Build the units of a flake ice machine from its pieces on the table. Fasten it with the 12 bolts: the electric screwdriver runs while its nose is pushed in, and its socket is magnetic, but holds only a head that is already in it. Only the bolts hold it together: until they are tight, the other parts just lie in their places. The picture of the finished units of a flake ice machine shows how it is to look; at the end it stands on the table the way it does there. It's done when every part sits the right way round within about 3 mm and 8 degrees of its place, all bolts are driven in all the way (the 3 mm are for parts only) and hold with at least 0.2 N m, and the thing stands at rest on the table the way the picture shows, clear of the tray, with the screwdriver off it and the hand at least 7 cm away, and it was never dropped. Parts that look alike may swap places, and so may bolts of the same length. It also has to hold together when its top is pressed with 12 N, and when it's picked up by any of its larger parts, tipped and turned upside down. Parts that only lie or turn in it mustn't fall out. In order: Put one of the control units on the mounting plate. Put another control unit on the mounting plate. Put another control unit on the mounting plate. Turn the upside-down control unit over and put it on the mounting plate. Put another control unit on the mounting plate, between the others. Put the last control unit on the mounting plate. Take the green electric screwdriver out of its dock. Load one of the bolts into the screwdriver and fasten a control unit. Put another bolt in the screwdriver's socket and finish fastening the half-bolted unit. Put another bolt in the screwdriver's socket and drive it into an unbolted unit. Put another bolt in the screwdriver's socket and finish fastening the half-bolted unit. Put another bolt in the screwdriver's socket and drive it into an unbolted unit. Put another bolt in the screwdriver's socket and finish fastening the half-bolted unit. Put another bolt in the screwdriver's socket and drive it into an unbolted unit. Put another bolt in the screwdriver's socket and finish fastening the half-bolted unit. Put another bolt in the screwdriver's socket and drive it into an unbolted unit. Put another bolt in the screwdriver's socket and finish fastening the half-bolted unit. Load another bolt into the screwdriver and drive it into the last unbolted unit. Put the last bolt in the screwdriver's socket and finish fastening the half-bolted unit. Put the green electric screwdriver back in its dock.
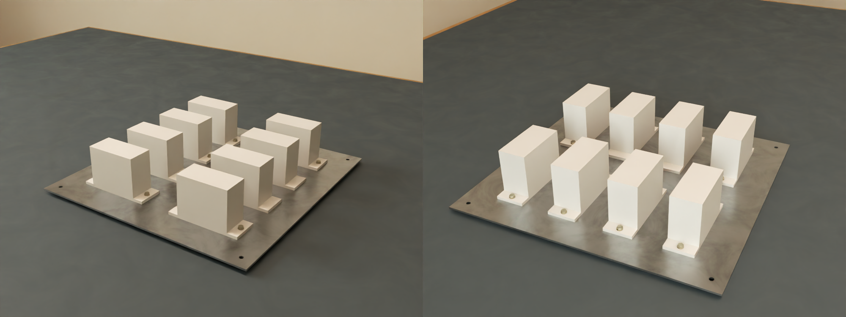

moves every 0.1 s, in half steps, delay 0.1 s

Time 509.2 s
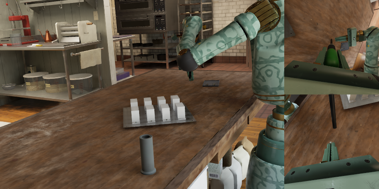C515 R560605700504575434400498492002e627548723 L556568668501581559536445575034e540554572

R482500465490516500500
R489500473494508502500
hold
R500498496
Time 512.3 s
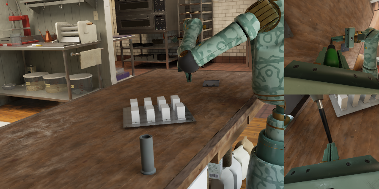C515 R557605693497570429400498502002e628551722 L556571670499581559536445575034e542556573

L500502502
R502498500 L502498498
hold
hold
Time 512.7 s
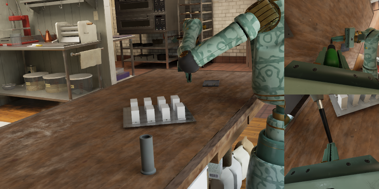C515 R557605693497570429400498502002e628551722 L556571670499580559536445575034e542556573

hold
R500498500
L500496500
L500498500
L500502502
L500504504
L502506506
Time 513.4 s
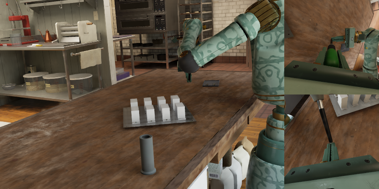C515 R557605694497571429400498502002e628551722 L556571670500580559536445575034e542556573

L502508508
hold
L500506504
hold
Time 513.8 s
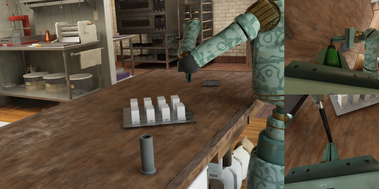C515 R557606694497571430400498502002e628551722 L556572671500580560536445575034e542557574

L500504500
R500492494 L502502496
L502498496
L502498496
